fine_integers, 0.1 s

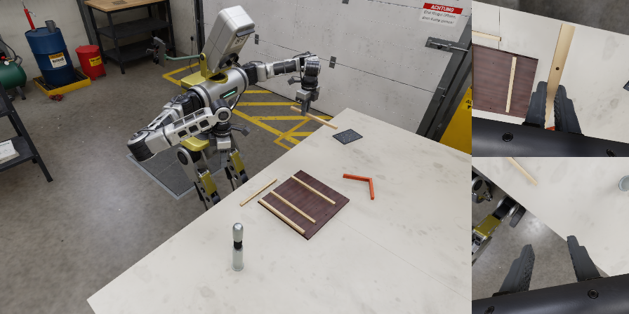R 335 -285 303, 0 0 -100, 77 -64 0, 44. L 395 201 310, 0 1 -100, 9 100 1, 11. Base. Camera 929 -897 1011, -51 59 -63, 76 65 0
33506,-28525,30305,28401,13415,-88,4358,39454,20072,30968,1408,31361,197,1133,0,0,0

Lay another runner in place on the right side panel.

33028,-29116,30305,28517,13167,-89,4358,39770,19358,31069,1620,31339,199,21,0,1,-8
